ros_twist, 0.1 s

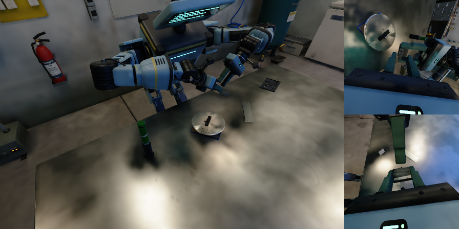R 456 -3 217, 6 76 -65, 97 11 22, 43. L 455 31 239, 7 -76 -64, -10 -64 76, 28. Base. Camera 934 -509 674, -65 35 -68, 52 86 -5

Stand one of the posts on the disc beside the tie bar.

right_twist: {linear: {x: 0.000, y: 0.000, z: 0.000}, angular: {x: 0.00, y: 0.00, z: 0.00}}
right_gripper: {position: 0.033}
left_twist: {linear: {x: 0.004, y: -0.015, z: -0.015}, angular: {x: -0.04, y: 0.00, z: 0.00}}
left_gripper: {position: 0.028}
cmd_vel: {linear: {x: 0.000, y: 0.000}, angular: {z: 0.00}}
